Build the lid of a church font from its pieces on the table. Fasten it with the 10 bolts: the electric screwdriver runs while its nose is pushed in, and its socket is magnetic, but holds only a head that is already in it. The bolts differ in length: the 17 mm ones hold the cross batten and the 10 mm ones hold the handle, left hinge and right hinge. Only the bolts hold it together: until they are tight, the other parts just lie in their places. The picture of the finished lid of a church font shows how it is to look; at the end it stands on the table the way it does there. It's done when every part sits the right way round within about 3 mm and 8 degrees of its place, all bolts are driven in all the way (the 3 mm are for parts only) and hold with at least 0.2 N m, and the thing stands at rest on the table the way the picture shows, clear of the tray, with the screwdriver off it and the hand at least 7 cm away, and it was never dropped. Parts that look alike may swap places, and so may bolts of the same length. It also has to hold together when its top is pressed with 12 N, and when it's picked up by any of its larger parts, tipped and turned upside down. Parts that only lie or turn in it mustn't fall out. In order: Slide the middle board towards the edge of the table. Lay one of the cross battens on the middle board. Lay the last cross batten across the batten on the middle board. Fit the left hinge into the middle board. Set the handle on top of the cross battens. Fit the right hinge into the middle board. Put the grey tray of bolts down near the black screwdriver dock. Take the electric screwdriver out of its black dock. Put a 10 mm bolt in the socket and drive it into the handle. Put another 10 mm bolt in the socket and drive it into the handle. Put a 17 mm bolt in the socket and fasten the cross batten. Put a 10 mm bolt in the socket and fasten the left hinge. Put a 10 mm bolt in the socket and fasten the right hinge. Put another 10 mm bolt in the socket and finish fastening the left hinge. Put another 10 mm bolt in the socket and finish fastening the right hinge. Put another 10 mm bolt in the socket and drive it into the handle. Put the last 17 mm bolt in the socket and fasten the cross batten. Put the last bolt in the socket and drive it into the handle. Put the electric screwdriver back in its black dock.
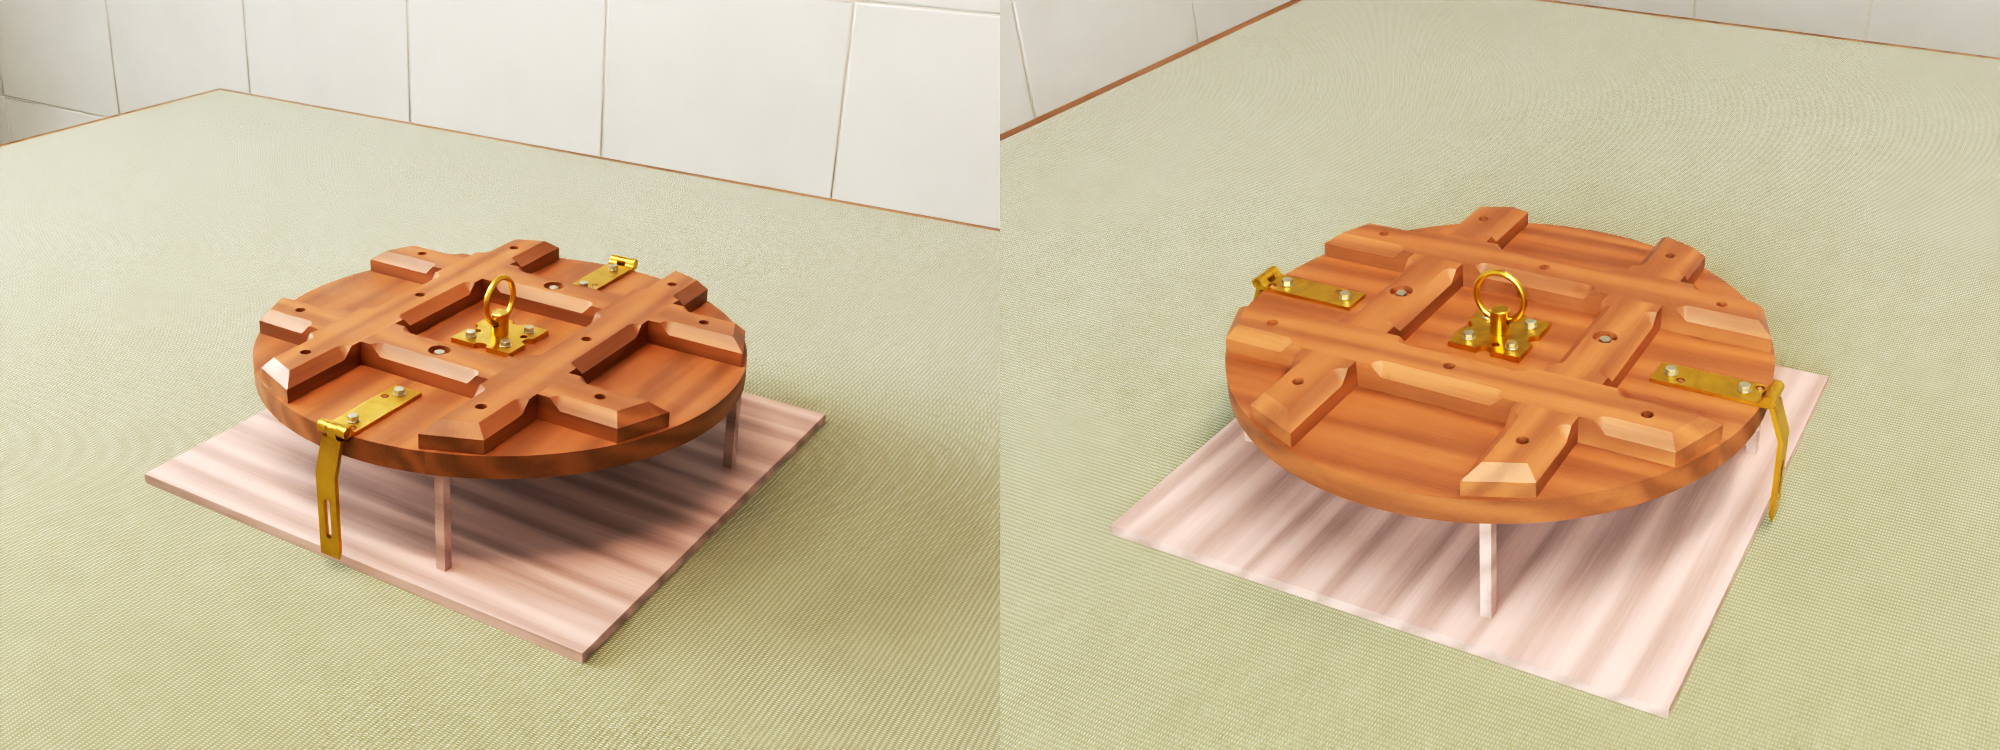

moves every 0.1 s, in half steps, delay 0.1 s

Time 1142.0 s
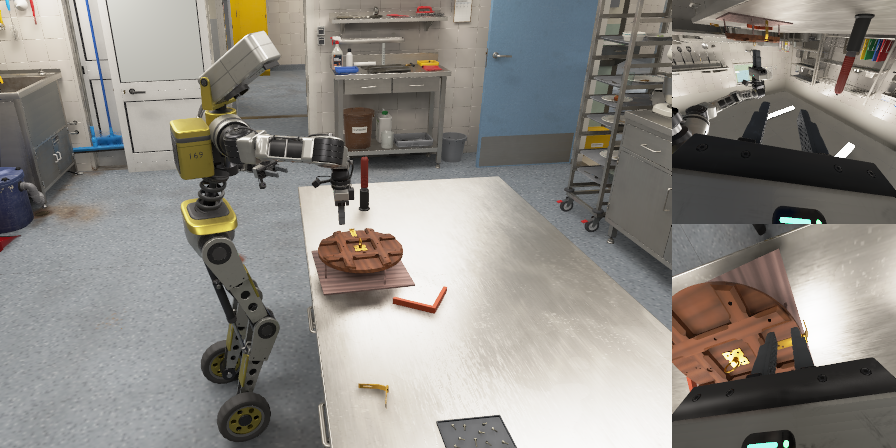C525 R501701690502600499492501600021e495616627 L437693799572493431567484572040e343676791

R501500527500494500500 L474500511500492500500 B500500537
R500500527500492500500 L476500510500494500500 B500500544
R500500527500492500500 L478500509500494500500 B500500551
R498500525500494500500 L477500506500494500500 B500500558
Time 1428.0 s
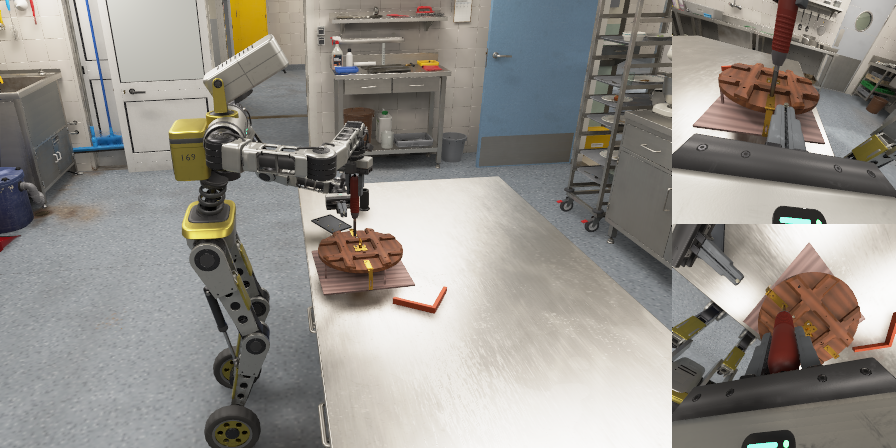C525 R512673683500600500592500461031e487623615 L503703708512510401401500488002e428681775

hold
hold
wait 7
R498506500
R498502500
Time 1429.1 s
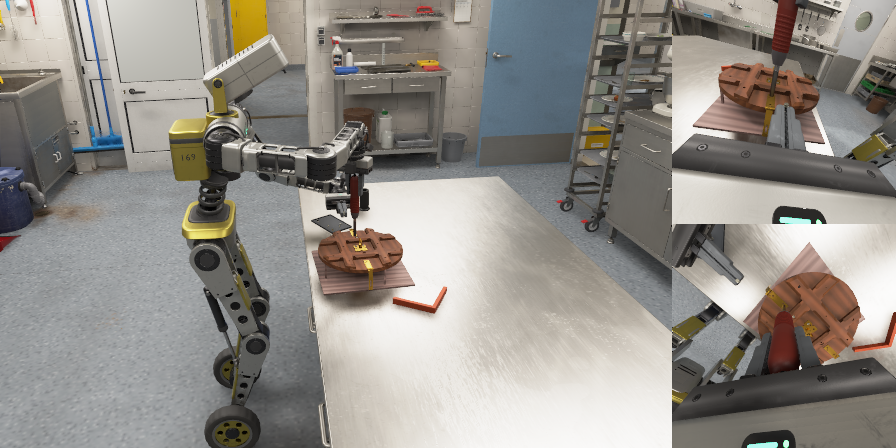C525 R512673683500600500592500461031e487623615 L503703708512510401401500488002e428681775

R498496500
R498488502
R496478511
R492464525
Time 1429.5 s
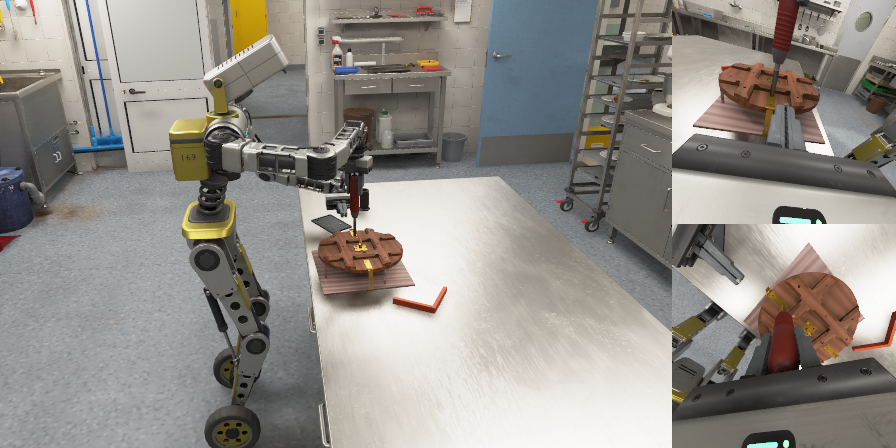C525 R512672683500600500592500461031e487623615 L504703708512510401401500488002e428681775

R484458546
R479454563
R477448571
R477446573e505464566
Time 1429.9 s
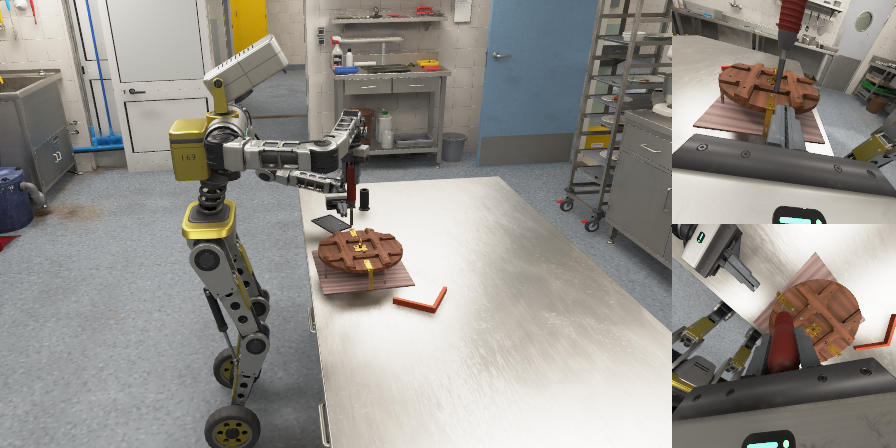C525 R509664692500600500592500461031e489619623 L504703708512510401401500488002e428681775

R476458567 Le500502498
R479476559e496482556
R485494540 Le497512504
R492498523
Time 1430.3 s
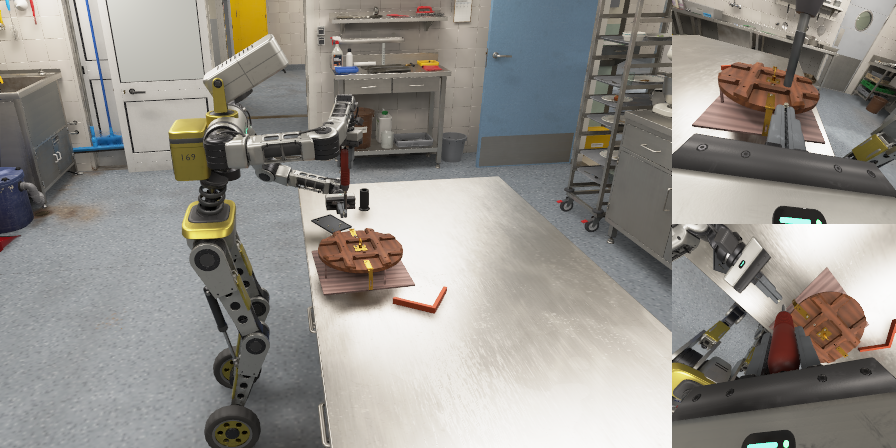C525 R504656706500600500592500461031e489614637 L503704708512510401401500488002e427682775

R495504507
R498508500
hold
hold
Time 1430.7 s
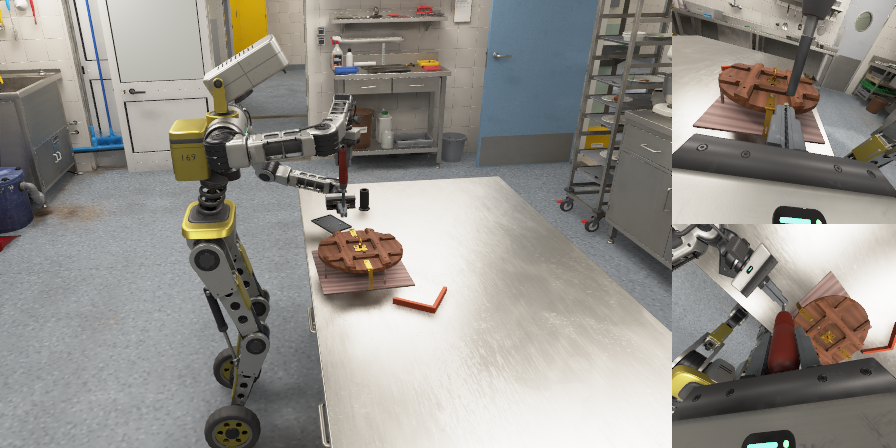C525 R503656709500600500592500461031e489613639 L504703708512510401401500488002e427681775

hold
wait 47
R500500500
R500502500
R500506498
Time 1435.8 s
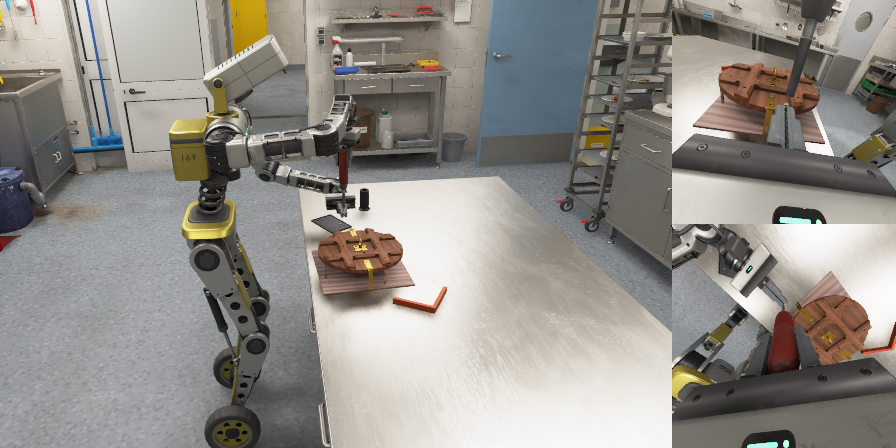C525 R503657709500600500592500461031e489613639 L503703708512510401401500488002e427681775

R503510496
R502512498
R500510498
R498508500
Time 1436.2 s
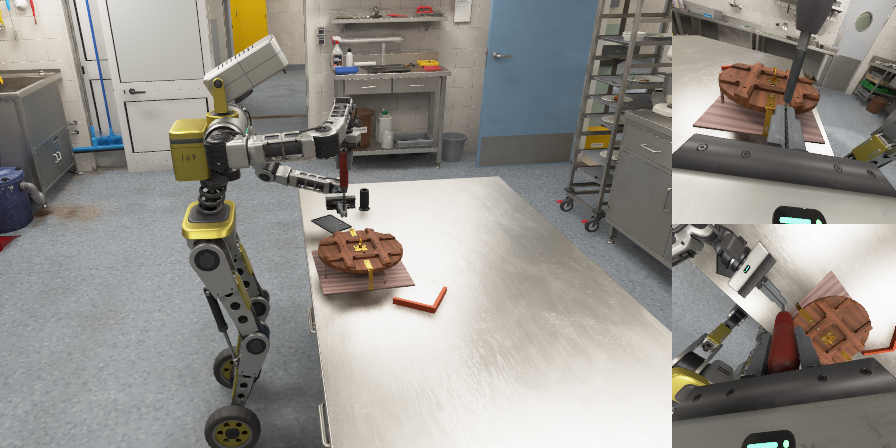C525 R504659709500600500592500461031e489614639 L503703708512510401401500488002e427681775

R500508500
R500508500
R500510500
R500510500
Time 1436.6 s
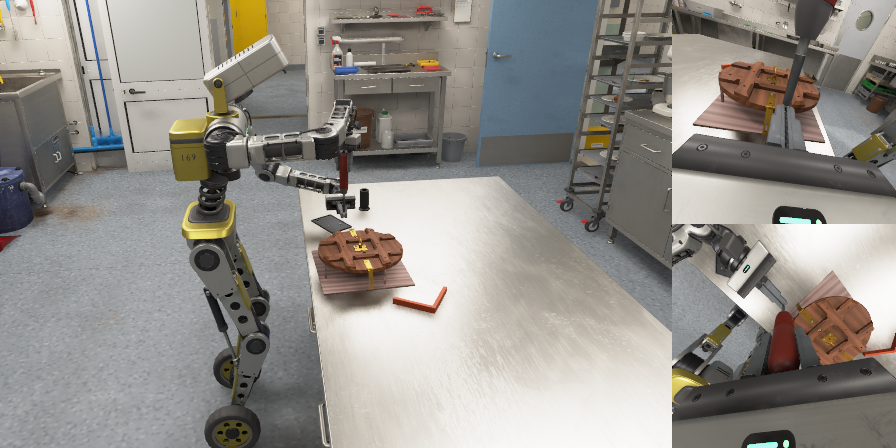C525 R503661709500600500592500461031e489615638 L503704708512511401401500488002e427681775

R500510498
hold
hold
R500504500
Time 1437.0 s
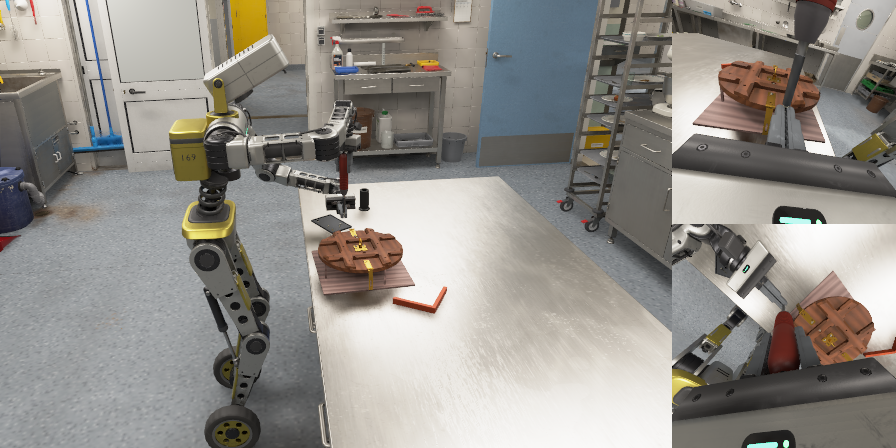C525 R503662709500600501592501461031e489616638 L503704708512511401401500488002e427681775

R500500500
R498498500
R498496498
hold
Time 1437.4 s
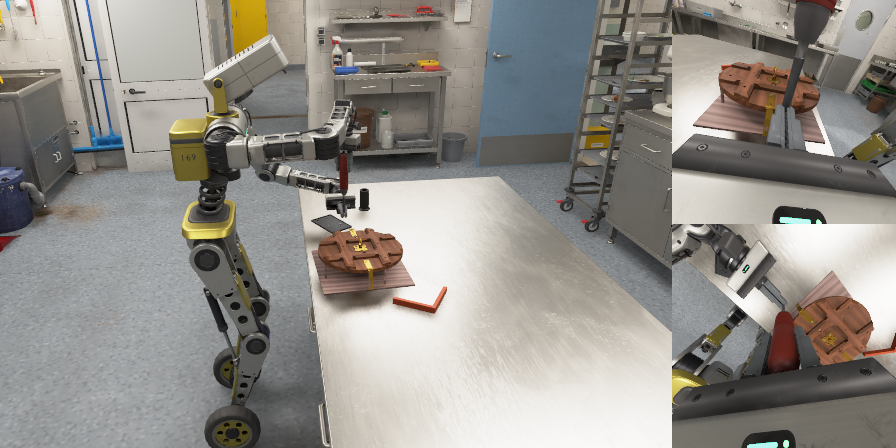C525 R503661709500600500592500461031e489615638 L503703708512511401401500488002e428681775

hold
hold
hold
hold
hold
hold
hold
L500498500
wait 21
L500500500500500500514
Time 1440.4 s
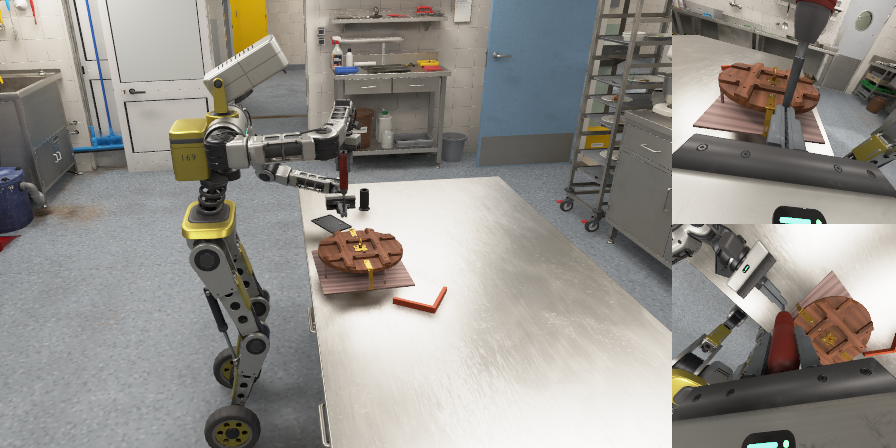C525 R503661709500600501592500461031e489615638 L503703708512511401401500488002e428681775

L500500500500500500512
hold
hold
hold
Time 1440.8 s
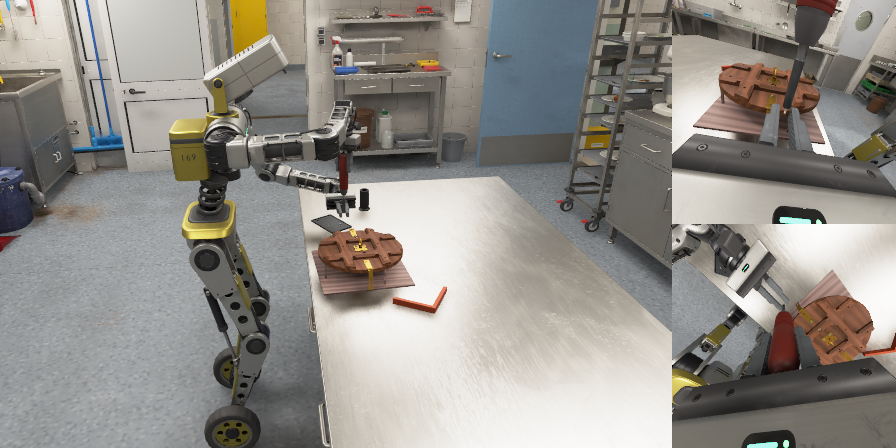C525 R503661708500600500592500461031e489615638 L504703708512511401401500488014e428681775

L498500512
L495498526
R501492496 L495500540504496513500
R502484486 L496504546511492530500
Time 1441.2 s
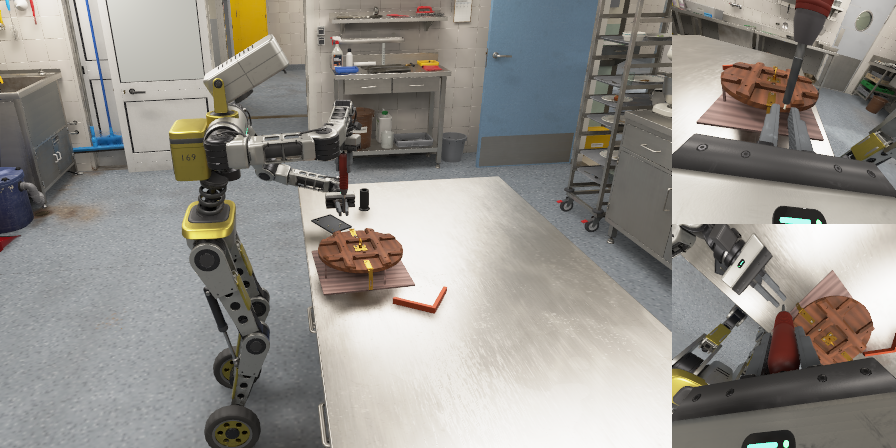C525 R503661708500600500592500461031e489615638 L503703713513512402401496487014e426680778

R509480463 L495512540520486550500
R515482438 L495520526525482567500
R521486414 L497524518527478576500
R525492403 L497524516529474578500
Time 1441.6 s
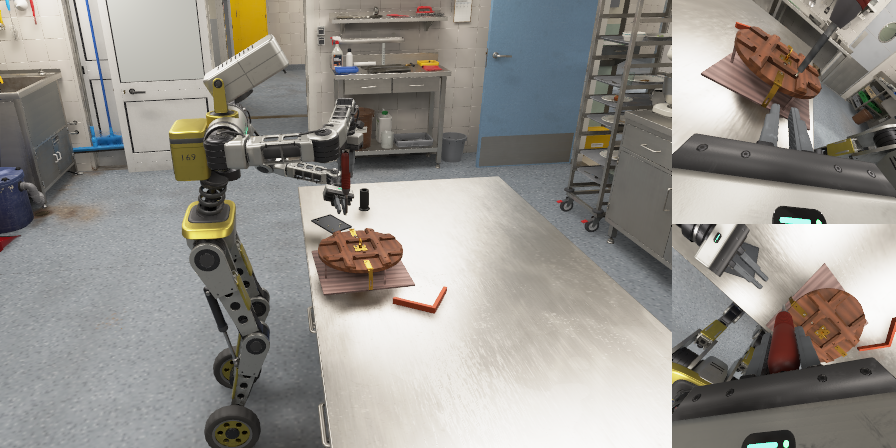C525 R506658699500600500592500461031e490614631 L502706719515531406411463474014e425676785

R528498399 L497524518529466576500
R526500401 L495524517528458572500
R523498403 L497524518528454570500
R523498403 L497524520531452568500
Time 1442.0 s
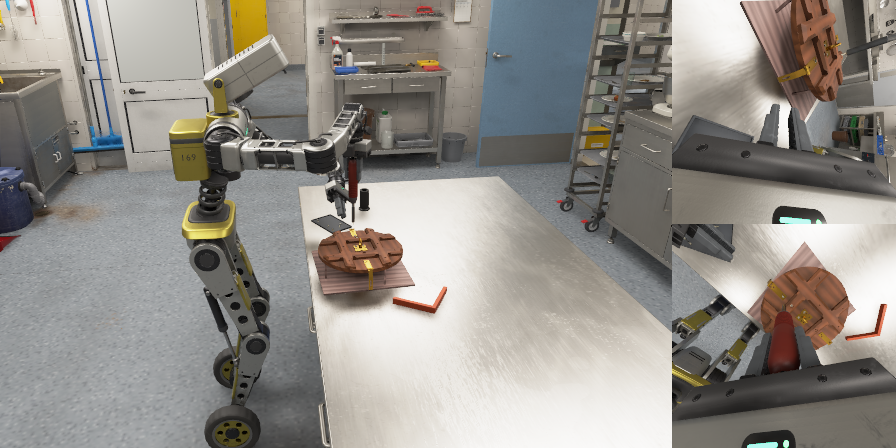C525 R512657677500600501592500461031e487616613 L501712723513558419453432444014e428668793

R524500401e470498428 L498524520531446564500
R524500399 L497522520530442560500e522482504
R522502398e463500435 L497522520531436554500
R520506400 L496524522532434550500e523500498
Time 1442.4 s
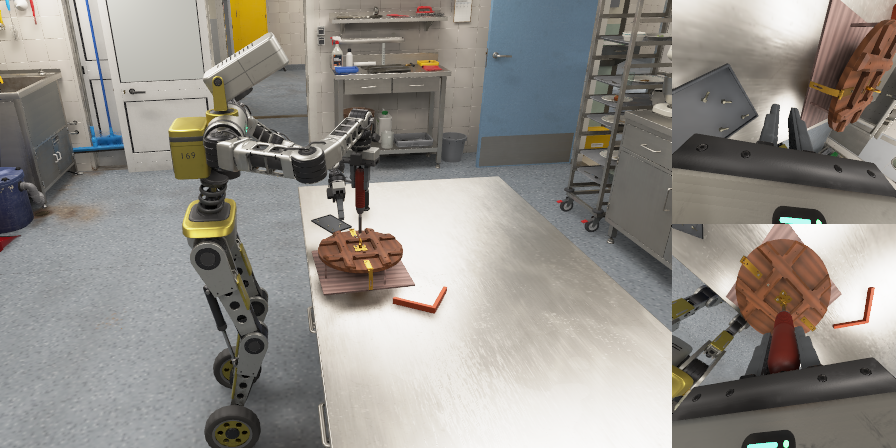C525 R517658655500600501592500461031e480617597 L501717727510579440512439422014e433662795

R518514412e464502449 L500516522533430542500
R515536427 L492522523533428540497e525508486
R512536453e480508476 L496516524533426534507
R506536479 L494522523534424528500e522514480
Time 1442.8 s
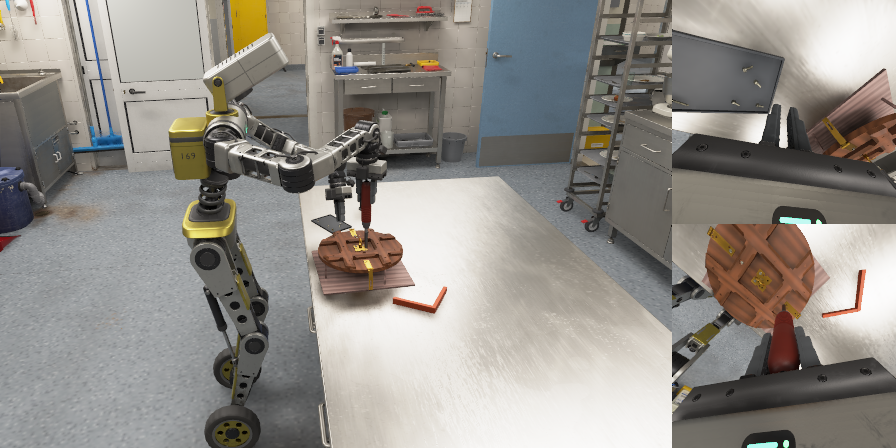C525 R520663638500600501592500461031e473619586 L500721732507594466567470432011e437661793

R503518496e497500495 L498516524535422520500
R498512500 L492520523535426520500
R500498502 L497508516528440513500
R498504500 L496508511519460509503
